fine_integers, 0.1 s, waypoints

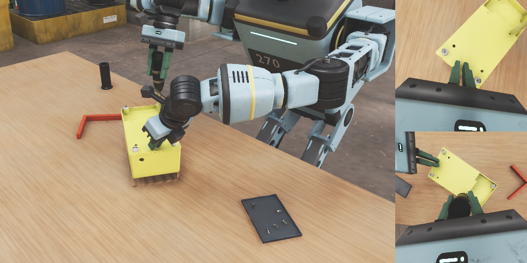R 535 -123 256, 34 9 -94, 27 -96 1, 33. L 647 -6 127, 1 -56 -83, -100 -1 0, 7. Base. Camera 1160 668 656, -61 -61 -51, -71 70 0
53457,-12271,25589,-30201,-4218,-5528,3298,64650,-552,12667,18868,-18783,5863,744,0,0,0

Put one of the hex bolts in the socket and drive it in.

53617,-12200,25127,-30090,-4178,-5458,29,64660,-547,11878,18921,-18782,5700,872,0,-26,-1
